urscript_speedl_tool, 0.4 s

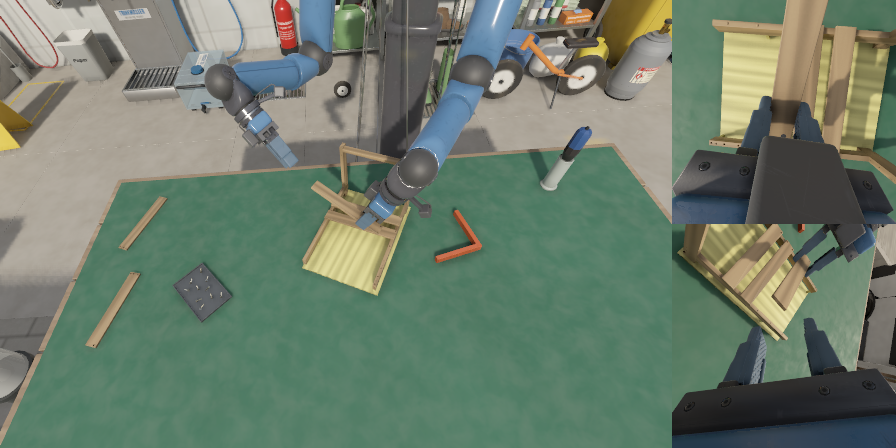R -151 554 586, 57 71 -40, 36 -66 -66, 44. L 31 670 488, -45 88 12, 47 12 88, 29. Base. Camera 802, -5 81 58, 100 6 0

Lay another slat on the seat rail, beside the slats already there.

speedl(in_tool([-0.071, -0.050, -0.053, 0.79, -0.64, -0.63]), a=5) # right
rq_move(136) # right
speedl(in_tool([-0.085, -0.018, 0.046, -0.21, -0.98, -0.24]), a=5) # left
rq_move(255) # left
set_base([0.000, 0.000, 0.000])
